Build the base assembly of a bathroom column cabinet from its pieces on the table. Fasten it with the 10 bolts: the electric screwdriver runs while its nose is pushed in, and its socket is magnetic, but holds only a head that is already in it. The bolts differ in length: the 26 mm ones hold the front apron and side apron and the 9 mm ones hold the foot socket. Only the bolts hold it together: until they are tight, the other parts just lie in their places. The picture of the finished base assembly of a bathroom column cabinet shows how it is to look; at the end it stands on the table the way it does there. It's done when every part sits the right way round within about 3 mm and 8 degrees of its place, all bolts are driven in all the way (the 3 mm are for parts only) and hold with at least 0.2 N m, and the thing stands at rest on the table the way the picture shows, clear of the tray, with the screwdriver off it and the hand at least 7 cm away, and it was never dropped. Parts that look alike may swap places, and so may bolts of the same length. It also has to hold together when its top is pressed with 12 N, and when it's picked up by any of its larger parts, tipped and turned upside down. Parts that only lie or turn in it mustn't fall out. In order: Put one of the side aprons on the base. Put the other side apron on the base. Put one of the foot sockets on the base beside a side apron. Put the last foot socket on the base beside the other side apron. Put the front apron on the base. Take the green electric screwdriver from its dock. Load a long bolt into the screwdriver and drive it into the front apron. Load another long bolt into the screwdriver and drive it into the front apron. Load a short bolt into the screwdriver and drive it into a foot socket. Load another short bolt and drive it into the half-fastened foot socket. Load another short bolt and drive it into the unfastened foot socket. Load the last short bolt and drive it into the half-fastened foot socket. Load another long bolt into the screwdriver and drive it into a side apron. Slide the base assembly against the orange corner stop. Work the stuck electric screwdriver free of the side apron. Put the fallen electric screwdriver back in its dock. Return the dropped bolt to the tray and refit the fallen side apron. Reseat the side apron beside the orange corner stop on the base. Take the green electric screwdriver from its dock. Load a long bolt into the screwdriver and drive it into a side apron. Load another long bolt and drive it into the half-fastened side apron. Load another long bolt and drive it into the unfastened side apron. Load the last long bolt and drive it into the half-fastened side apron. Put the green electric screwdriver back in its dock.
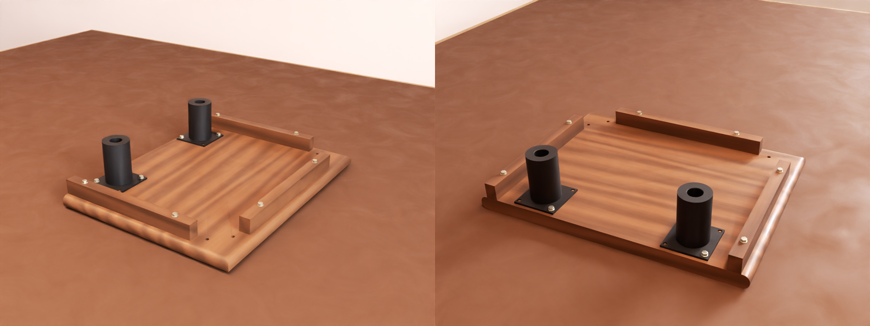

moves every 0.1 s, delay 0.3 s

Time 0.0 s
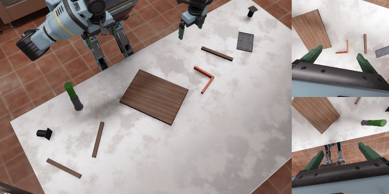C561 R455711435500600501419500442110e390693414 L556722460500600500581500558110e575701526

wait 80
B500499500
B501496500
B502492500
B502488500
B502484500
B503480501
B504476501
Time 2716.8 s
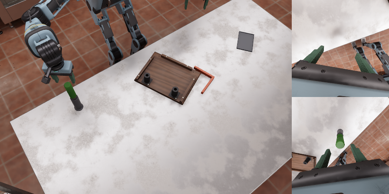C561 R413737399501600503400501505064e377707462 L575757541500600500400500498100e599698614

done
